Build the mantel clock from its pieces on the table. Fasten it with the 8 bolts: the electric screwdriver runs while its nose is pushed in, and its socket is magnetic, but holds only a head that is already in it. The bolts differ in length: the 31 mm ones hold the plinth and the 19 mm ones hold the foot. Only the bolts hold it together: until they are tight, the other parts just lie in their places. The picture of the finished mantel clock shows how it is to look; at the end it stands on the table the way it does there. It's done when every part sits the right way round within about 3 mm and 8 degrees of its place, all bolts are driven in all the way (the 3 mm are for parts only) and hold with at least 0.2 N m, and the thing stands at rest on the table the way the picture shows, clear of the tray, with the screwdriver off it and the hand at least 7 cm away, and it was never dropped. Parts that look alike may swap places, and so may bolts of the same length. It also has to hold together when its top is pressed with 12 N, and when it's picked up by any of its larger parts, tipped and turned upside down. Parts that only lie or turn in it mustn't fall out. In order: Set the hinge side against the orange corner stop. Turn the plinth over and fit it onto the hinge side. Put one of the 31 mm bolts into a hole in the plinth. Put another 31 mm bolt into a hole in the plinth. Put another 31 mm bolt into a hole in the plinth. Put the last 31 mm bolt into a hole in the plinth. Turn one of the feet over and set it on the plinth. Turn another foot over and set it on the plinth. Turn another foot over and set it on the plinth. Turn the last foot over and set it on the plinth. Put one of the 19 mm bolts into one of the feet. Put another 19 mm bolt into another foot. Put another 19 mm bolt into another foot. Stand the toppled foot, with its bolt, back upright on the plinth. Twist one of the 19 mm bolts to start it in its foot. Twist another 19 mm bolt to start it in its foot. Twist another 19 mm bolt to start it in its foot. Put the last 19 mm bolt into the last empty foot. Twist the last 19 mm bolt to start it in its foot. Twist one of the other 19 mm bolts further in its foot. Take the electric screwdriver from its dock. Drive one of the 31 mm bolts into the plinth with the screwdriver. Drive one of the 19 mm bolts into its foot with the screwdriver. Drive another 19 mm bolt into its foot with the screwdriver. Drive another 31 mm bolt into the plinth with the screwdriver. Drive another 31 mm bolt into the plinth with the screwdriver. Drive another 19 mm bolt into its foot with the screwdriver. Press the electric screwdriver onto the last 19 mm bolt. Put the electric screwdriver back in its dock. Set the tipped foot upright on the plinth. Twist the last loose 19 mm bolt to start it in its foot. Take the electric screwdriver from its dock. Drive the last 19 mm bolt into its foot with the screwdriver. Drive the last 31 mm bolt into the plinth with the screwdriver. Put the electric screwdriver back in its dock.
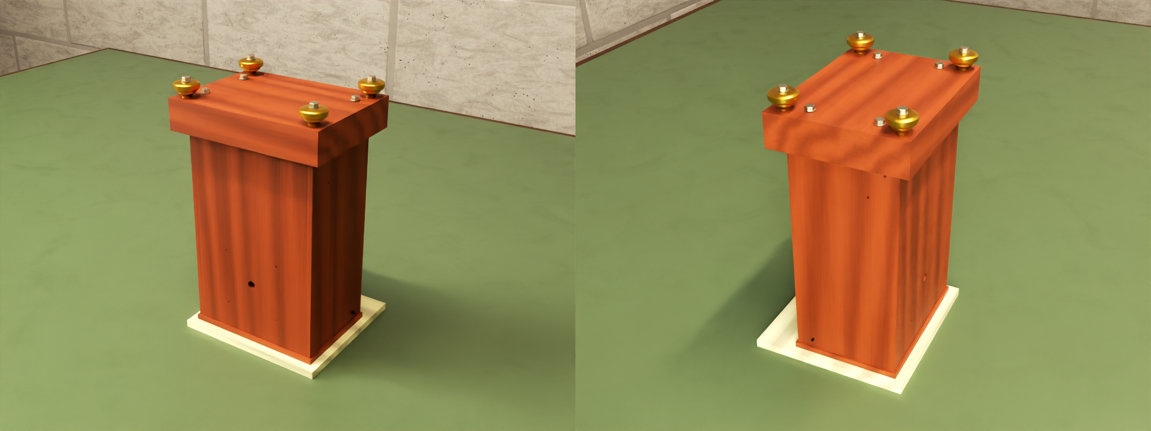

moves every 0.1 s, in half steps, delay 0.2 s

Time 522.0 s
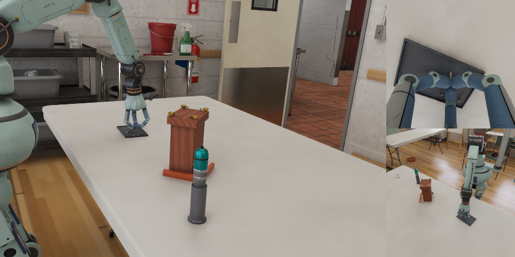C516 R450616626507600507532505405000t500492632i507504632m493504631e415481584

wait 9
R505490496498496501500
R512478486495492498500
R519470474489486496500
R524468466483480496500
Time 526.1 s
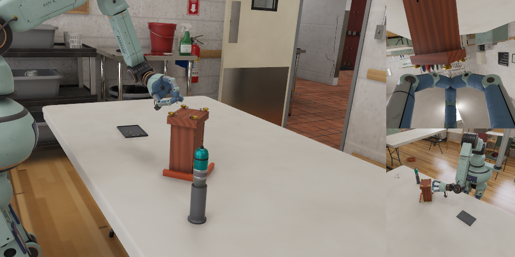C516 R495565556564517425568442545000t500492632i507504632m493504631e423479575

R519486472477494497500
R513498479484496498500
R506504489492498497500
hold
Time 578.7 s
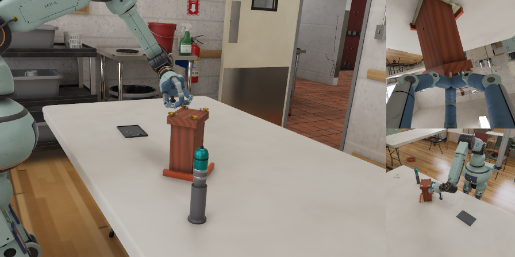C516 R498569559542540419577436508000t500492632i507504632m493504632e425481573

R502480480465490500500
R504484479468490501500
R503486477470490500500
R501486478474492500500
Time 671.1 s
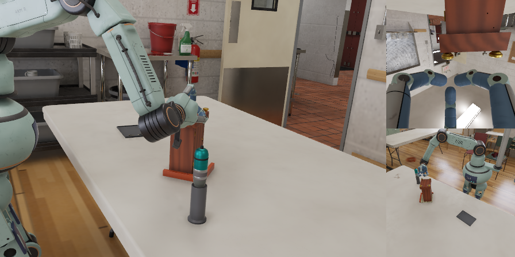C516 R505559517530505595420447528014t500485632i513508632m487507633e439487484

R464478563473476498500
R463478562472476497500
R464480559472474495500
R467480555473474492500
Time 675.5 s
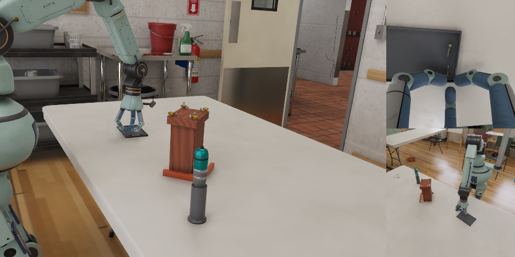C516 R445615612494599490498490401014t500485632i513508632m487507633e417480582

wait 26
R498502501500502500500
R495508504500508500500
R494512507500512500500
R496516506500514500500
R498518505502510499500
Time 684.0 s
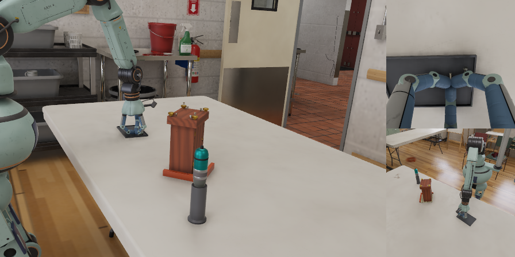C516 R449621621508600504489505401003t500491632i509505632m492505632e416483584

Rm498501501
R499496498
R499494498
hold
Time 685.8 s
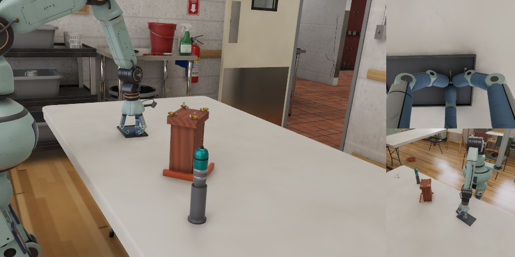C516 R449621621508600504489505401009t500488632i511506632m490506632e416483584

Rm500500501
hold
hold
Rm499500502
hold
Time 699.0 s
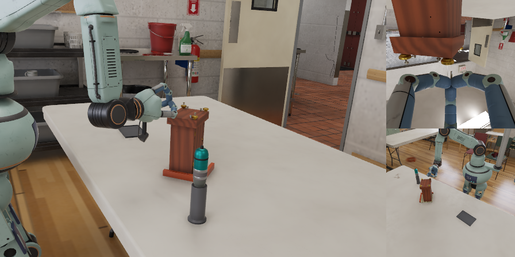C516 R490562526559502581430450552000t500492632i508505633m494504632e436477488

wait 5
Rt500503498
Rm505499497
hold
hold
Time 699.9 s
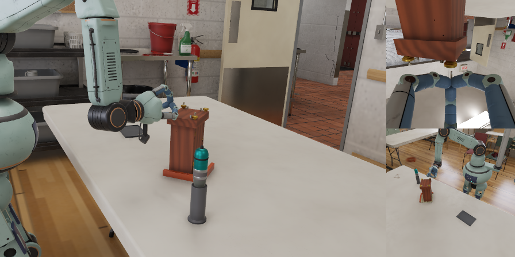C516 R490563526559501581430451552000t500492632i508505633m494504632e436478488

hold
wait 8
Ri492495492m504498497
hold
Ri493495493m504498498
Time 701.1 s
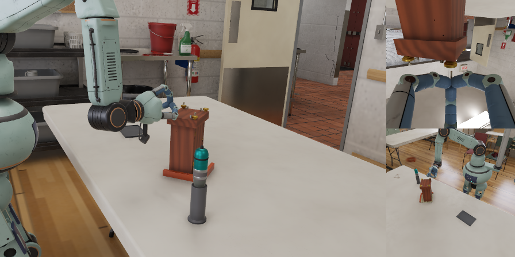C516 R490563526559501581430451552000t500492632i508505633m494504632e436478488

R500498500496500502500t500502499i494496494m502499499
R501498502492500501500t500501499i495497495
R501498502487500501500i496497496m501500500
R501500502487500501500
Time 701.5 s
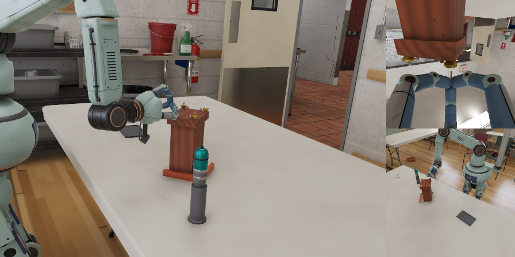C516 R490562526559503581431451553000t500492632i508505632m494504632e435476489

R501500502490500502500t500501500i497498497m500501500
R501500502492500501500
hold
Rt500500499m501499499
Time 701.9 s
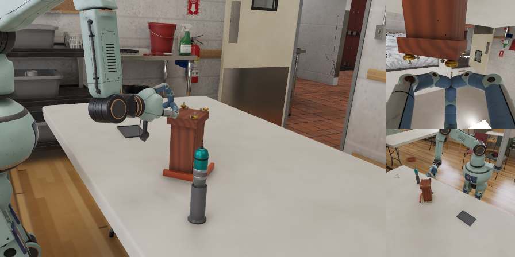C516 R491563526559511580431455557001t500491632i507504632m493504632e434472490

Ri498499498
hold
Rt500501500i498499499
hold
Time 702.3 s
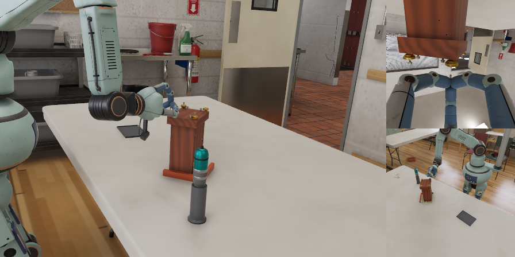C516 R491563526559512580431456557001t500491632i507504631m493504632e433472490

hold
Ri499499499
hold
hold
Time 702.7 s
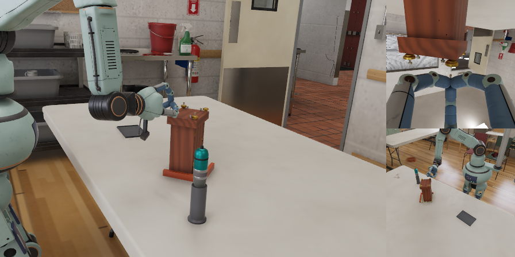C516 R491563526559512580431456557001t500491632i507504632m493504632e433472490

hold
Ri499500499
hold
Rm501499499
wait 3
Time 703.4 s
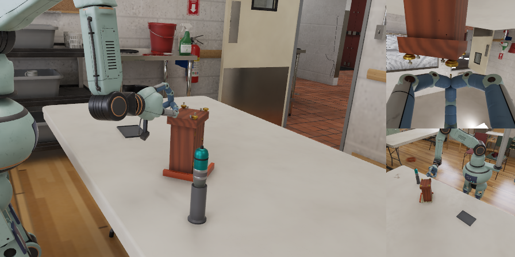C516 R491563526559512580431456557001t500491632i507505632m493504632e433472490

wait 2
Rt500501499i499500500
Rm501498499
hold
R497496493498498501500i499499499
R489490481496496500500
R487494475491494499500m502499499
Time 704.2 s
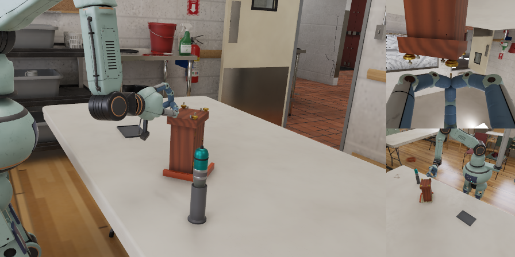C516 R490562526559512580431456557001t500492632i507505632m492504632e433471490

R493510479482488499500
R497522484473482498500i499499500
R498528486471482499500
R498528486471482497500
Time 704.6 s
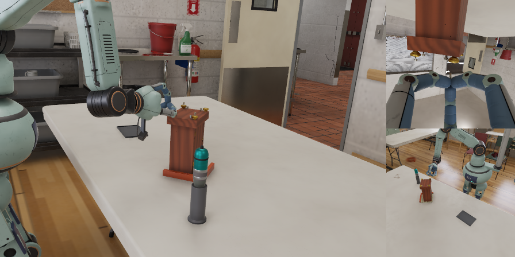C516 R488564521552522583425464556001t500491632i507505632m493504632e430469487

R498528486469480498500
R498528486469480498500
R500526485471480497500
R501526487471480497500
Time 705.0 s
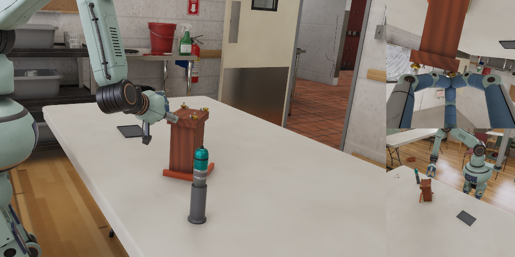C516 R487571518540540582417478551001t500491632i507504633m493504632e430468488

R499524487471480497500
R500524489470480496500
R500524489470478496500
R499524487470478496500
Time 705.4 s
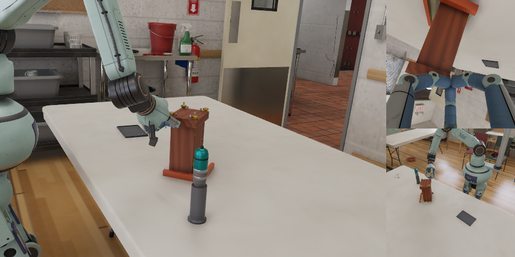C516 R487577515529557577409490541001t500491632i508504633m493504632e430467490

R499526487470480496500
R500526489471478497500
R498526490472478497500
R497526488472478495500
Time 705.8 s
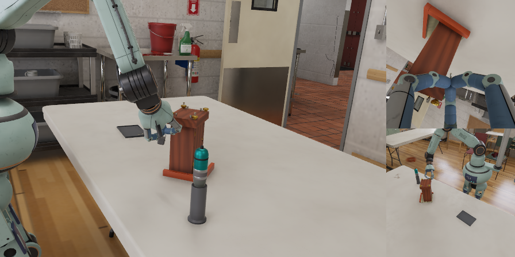C516 R486583512518572566403501526001t500491632i508504633m493504632e431466493

R497526488472478495500
R497526488472478497500
R497528488472476497500
R498528490473476494500i499499499
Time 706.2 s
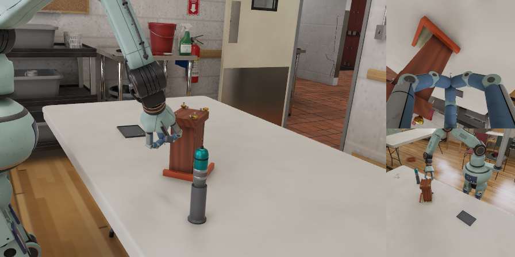C516 R486590509511584553401508508001t500491632i507504633m493504632e432466496

R497526488473476494500
R497526488473474494500
R497526488474474496500
R497528488476474495500
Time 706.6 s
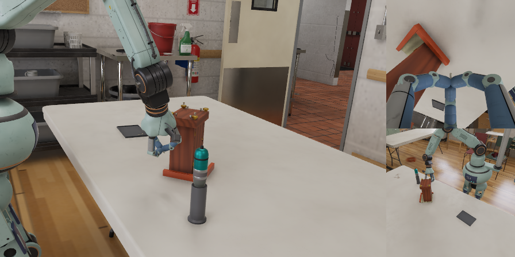C516 R485596506506593537402512487001t500491632i508504633m493504632e433467500

R497530488476474495500
R497532488476472495500
R498530486478472494500
R498530486478472494500
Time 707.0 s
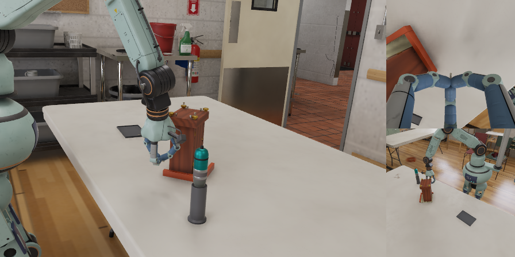C516 R484603503504598521407511465001t500491632i508504633m493504632e436469504

R496530486480472493500m502499499
R496532485480470493500
R498530486482472493500
R497530488484476494500
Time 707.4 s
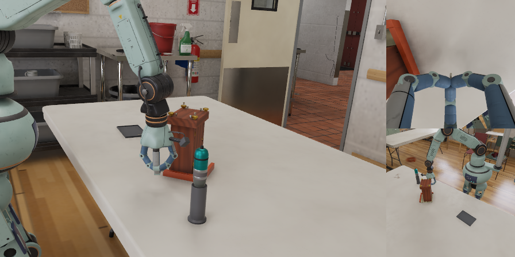C516 R483610499505600506418508444001t500491632i508504633m493504632e438472507

R495532489488478497500
R498534490492484497500
R500536496495492498500
R499530498
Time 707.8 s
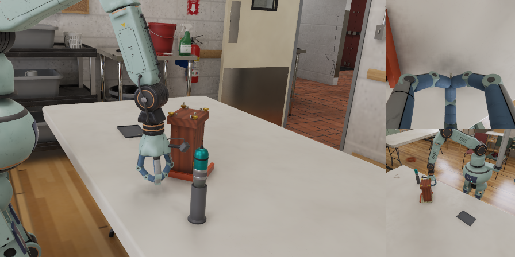C516 R483617496508600498428505431001t500491632i508504633m493504632e441476507

R498520501
R500510500
hold
hold
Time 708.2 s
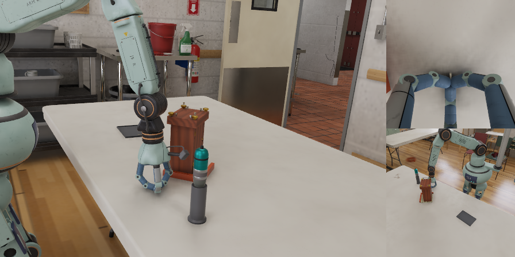C516 R483621496509600497429504430001t500491632i508504632m493504631e442480507

hold
hold
Rm501499500
Rt500501500i499500500
Rt500499500i501500500m499500500
Rt500497500i502501500m498501500
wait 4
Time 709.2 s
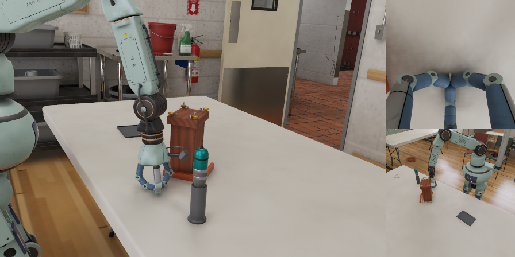C516 R483622496509600497429504430005t500489632i509505632m492504631e442480507

Rt500498500i503502500m497502500
Rt500497500i504503500m494504501
R501498502
R501494502m496503502
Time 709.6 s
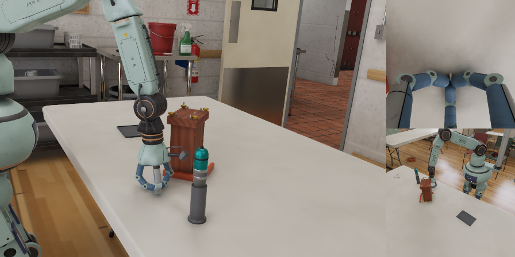C516 R483622496509600497429504430008t500487632i511506632m491505631e442480507

R500492500t500499500
R500488500m500500501
R501482502
R500480500
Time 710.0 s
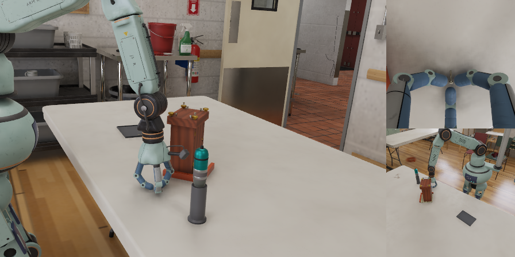C516 R483620496509600497429504430015t500485632i513508632m486508633e442479508

R499482498
R502488499
hold
R500500500
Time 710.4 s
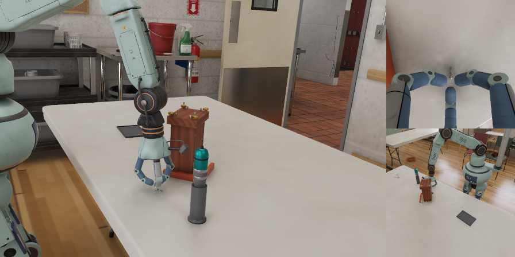C516 R483616496509600497429504430015t500485632i513508632m486508633e440476508

hold
hold
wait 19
R500506500500496500500
R500520500502492499500
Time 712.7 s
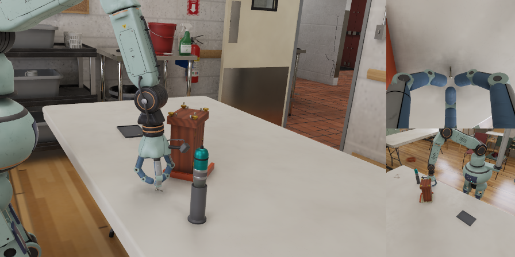C516 R483616496509600497429504430015t500485632i513508632m487508633e440476508

R502526499502494499500
R501522497
R499516498500498500500
hold
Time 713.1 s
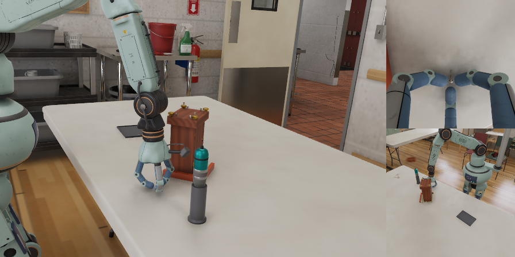C516 R483621496509600498432505427015t500485632i513508632m487508633e442479507

R500504500
R500502500
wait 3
Rm499501501
hold
Rt500501500i499500500
Rt500504501i496498501m503498501
hold
Rt500504500i496497500m504498500
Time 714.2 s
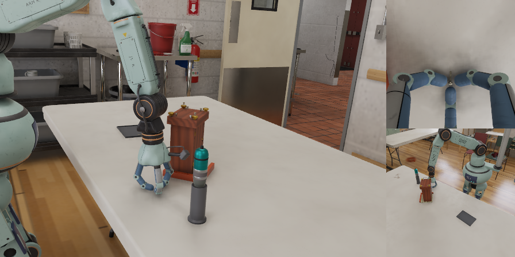C516 R483621496509600498432505427014t500485632i513508632m487507632e442480507

Rt500505500i495497500m504498501
Rt500505500i495497500m504498501
Rt500505500i495497500m504498501
Rt500501499i498499498m501499499
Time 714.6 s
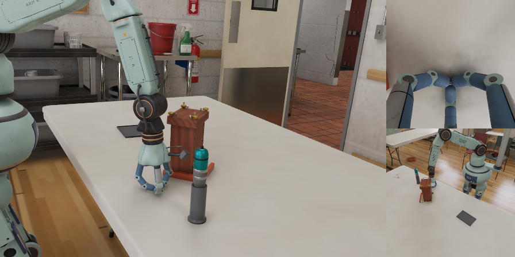C516 R483621496509600498432505427003t500491633i508505633m492505632e442480507

R500502500t500502497i496498495m504498496
Ri495497495
Ri496498497
Rm504498497
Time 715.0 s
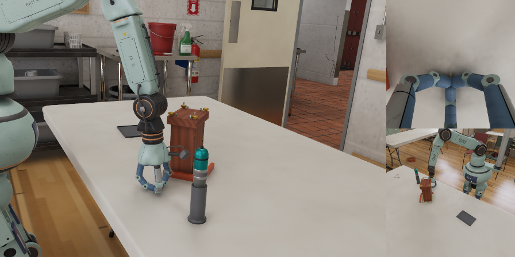C516 R483621496509600498432505427000t500492632i507504632m492504632e442480507

Rt500503498i495497497
Rt500504498i494497496m505497496
Rt500504497m506497495
hold
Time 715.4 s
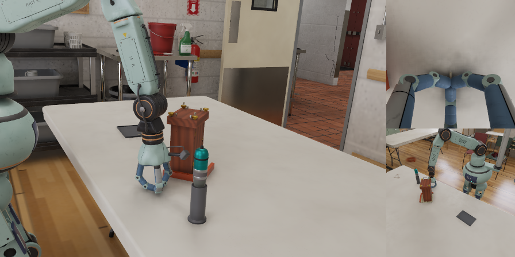C516 R483621496509600498432505427000t500492632i507504632m492504632e442480507

hold
hold
hold
hold
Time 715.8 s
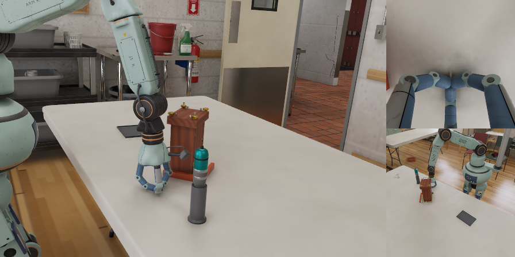C516 R483621496509600498432505427000t500492632i507504632m493504632e442480507

Ri494496496
R501498502
R501496502
R500492500
R499486498
R498482501
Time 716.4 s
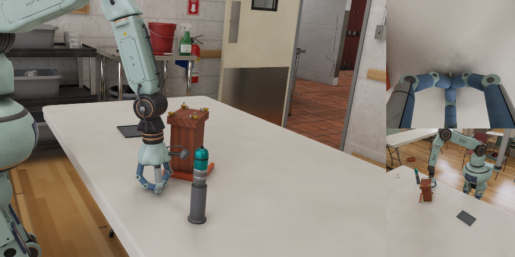C516 R483621496509600498432505427000t500492632i507504633m493504631e442479507

R498480501
R498486501m505497496
hold
hold
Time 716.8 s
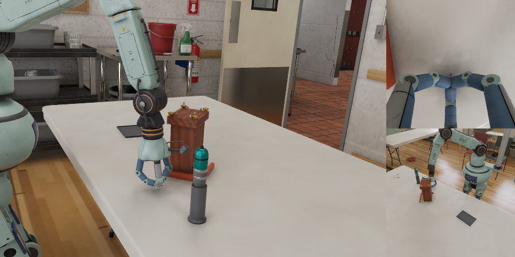C516 R483617496509600498432505427000t500492632i507504633m493504631e440476507

hold
hold
Ri494496495
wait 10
Rm505496497
hold
hold
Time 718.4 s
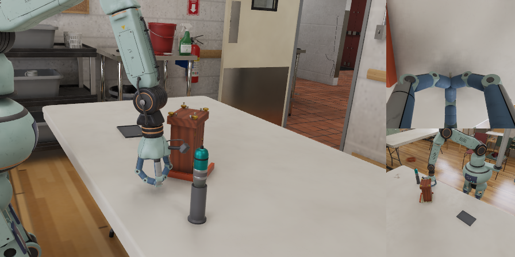C516 R483617496509600498432505427000t500492632i507504633m493504631e440476507

hold
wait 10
R501496502500502500500
R502482504503508501500
R502472506508514503500
